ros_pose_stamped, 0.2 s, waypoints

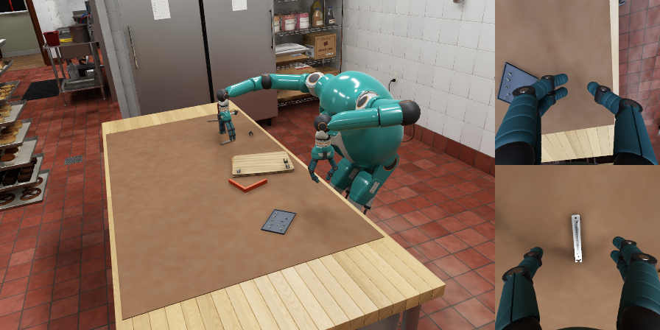R 567 -439 817, 0 0 -100, -24 97 0, 107, tips 0 -64 149, 12 61 150, -12 61 149. L 410 399 893, 0 0 -100, -96 27 0, 29, tips 0 24 145, 12 -22 146, -12 -23 146. Base. Camera 1119 1621 1669, -27 -85 -45, -94 34 -7
right_pose: {position: {x: 0.5672, y: -0.4387, z: 0.8171}, orientation: {x: -0.123, y: 0.992, z: 0.002, w: 0.001}}
right_gripper: {position: 0.1073}
right_thumb: {thumb_x: 0.0000, thumb_y: -0.0636, thumb_z: 0.1485}
right_index: {index_x: 0.0115, index_y: 0.0611, index_z: 0.1497}
right_middle: {middle_x: -0.0115, middle_y: 0.0606, middle_z: 0.1494}
left_pose: {position: {x: 0.4104, y: 0.3987, z: 0.8931}, orientation: {x: -0.603, y: 0.797, z: -0.001, w: 0.001}}
left_gripper: {position: 0.0293}
left_thumb: {thumb_x: 0.0000, thumb_y: 0.0239, thumb_z: 0.1455}
left_index: {index_x: 0.0115, index_y: -0.0223, index_z: 0.1464}
left_middle: {middle_x: -0.0115, middle_y: -0.0227, middle_z: 0.1464}
base: {forward: 0.0000, left: 0.0000, turn_left: 0.000}

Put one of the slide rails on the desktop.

right_pose: {position: {x: 0.5671, y: -0.4386, z: 0.8173}, orientation: {x: -0.123, y: 0.992, z: 0.002, w: 0.001}}
right_gripper: {position: 0.1261}
right_thumb: {thumb_x: 0.0000, thumb_y: -0.0756, thumb_z: 0.1455}
right_index: {index_x: 0.0115, index_y: 0.0741, index_z: 0.1467}
right_middle: {middle_x: -0.0115, middle_y: 0.0740, middle_z: 0.1468}
left_pose: {position: {x: 0.4103, y: 0.3984, z: 0.8932}, orientation: {x: -0.604, y: 0.797, z: -0.002, w: 0.000}}
left_thumb: {thumb_x: 0.0000, thumb_y: 0.0238, thumb_z: 0.1455}
left_index: {index_x: 0.0115, index_y: -0.0232, index_z: 0.1463}
left_middle: {middle_x: -0.0115, middle_y: -0.0228, middle_z: 0.1464}
base: {forward: 0.0000, left: 0.0001, turn_left: 0.000}
